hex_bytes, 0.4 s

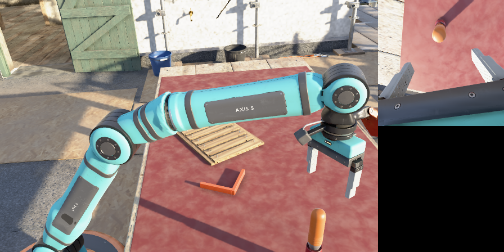R 281 524 632, -1 100 -2, -49 1 87, 100. Base. Camera 832, -4 49 87, 100 8 0

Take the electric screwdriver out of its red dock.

7F780E95180080080017D800800800
